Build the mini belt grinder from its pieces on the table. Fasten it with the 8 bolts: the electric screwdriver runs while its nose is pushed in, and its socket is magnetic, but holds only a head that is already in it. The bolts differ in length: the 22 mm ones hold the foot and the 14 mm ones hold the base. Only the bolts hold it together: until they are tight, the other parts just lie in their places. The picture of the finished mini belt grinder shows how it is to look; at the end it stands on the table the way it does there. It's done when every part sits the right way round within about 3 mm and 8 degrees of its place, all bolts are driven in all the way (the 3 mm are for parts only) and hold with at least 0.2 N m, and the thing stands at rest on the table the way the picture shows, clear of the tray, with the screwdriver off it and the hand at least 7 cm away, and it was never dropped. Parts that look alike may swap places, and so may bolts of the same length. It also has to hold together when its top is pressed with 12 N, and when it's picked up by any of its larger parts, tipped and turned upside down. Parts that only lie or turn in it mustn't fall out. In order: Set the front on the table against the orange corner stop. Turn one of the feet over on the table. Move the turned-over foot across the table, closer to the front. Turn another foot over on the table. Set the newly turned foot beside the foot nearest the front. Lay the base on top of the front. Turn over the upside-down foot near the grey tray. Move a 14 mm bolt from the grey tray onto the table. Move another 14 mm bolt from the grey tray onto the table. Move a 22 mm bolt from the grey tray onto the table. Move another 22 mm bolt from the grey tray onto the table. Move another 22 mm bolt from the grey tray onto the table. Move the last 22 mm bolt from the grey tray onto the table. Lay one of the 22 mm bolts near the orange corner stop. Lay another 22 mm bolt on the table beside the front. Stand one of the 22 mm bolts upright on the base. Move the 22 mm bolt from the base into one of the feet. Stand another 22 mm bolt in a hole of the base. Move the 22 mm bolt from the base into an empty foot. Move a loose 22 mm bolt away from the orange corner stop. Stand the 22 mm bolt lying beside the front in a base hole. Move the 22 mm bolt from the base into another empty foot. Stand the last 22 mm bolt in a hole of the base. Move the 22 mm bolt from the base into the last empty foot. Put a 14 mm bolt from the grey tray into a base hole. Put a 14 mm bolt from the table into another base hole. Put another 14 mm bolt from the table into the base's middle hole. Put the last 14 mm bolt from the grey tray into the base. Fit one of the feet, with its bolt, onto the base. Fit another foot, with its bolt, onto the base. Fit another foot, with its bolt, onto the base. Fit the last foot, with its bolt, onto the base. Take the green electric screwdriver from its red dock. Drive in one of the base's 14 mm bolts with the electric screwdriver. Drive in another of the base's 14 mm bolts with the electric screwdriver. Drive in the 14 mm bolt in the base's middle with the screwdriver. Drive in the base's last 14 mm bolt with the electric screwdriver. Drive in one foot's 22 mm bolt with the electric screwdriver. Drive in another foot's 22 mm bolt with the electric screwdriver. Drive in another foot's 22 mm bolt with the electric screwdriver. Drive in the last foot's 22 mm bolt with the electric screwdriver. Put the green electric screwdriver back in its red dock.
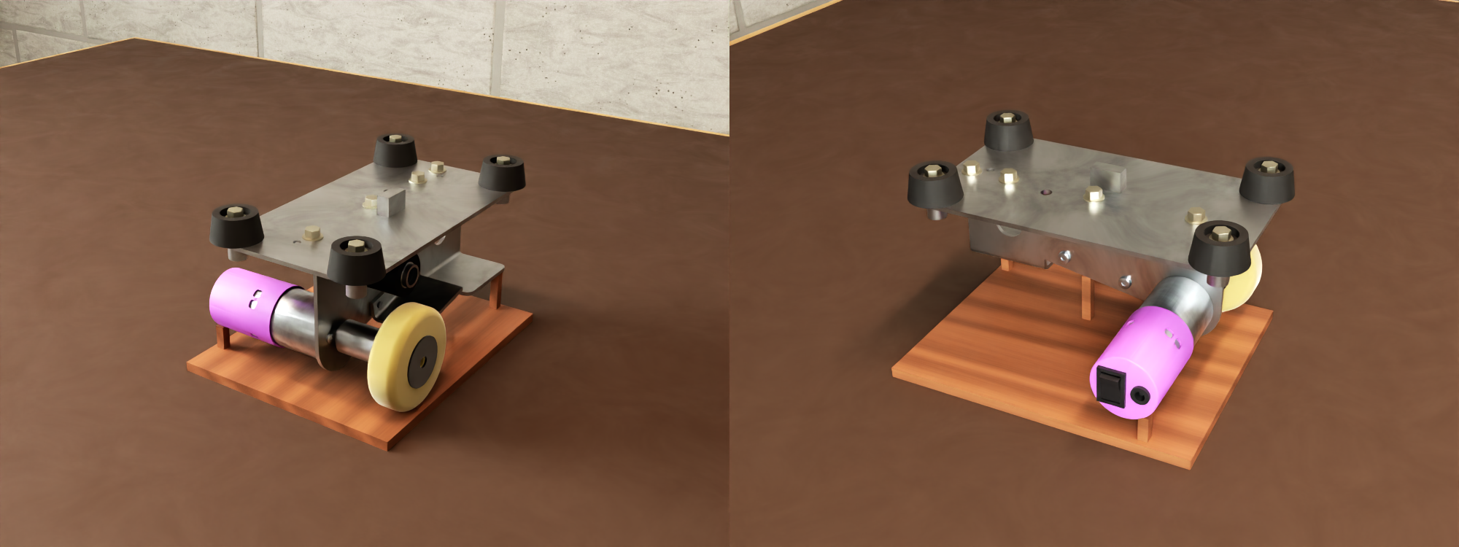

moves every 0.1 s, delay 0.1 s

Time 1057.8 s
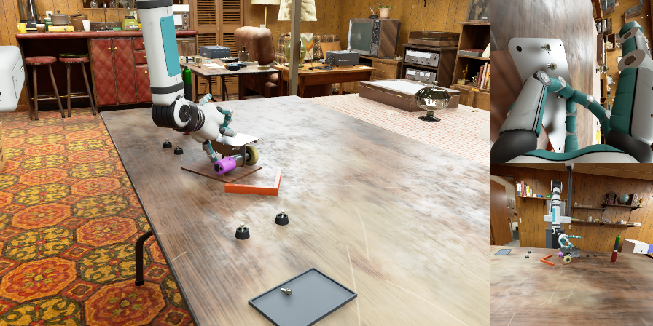C520 R484581537543538582589467469003t500491631i600468639m505505632r492510633l400468639e441458474

hold
hold
hold
hold
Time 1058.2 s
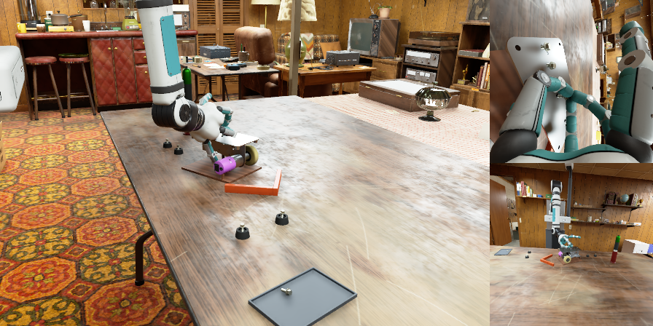C520 R484581537543537582589467469003t500491631i600468639m505505632r492510633l400468639e441458474

hold
R500500498
R500501498
hold
